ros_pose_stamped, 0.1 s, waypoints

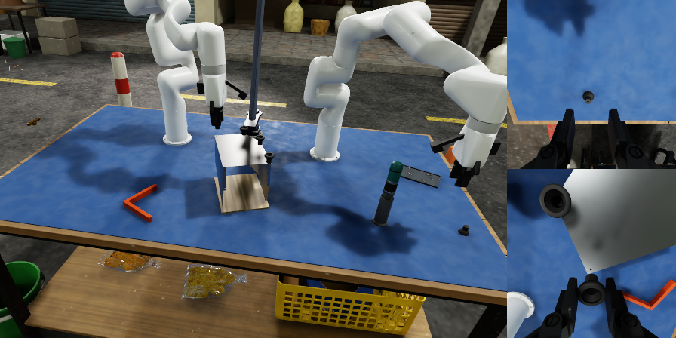R 334 -70 252, 0 5 -100, 100 0 0, 29. L 466 677 202, 0 0 -100, -100 -1 0, 36. Camera 1356 196 705, -84 -11 -53, -15 99 4
right_pose: {position: {x: 0.3341, y: -0.0704, z: 0.2519}, orientation: {x: -0.706, y: -0.708, z: -0.019, w: 0.016}}
right_gripper: {position: 0.0291}
left_pose: {position: {x: 0.4658, y: 0.6768, z: 0.2022}, orientation: {x: 0.709, y: -0.705, z: 0.000, w: 0.003}}
left_gripper: {position: 0.0356}

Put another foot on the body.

right_pose: {position: {x: 0.3322, y: -0.0721, z: 0.2343}, orientation: {x: -0.706, y: -0.708, z: -0.001, w: 0.001}}
right_gripper: {position: 0.0010}
left_pose: {position: {x: 0.4719, y: 0.7355, z: 0.1282}, orientation: {x: 0.708, y: -0.705, z: 0.017, w: 0.018}}
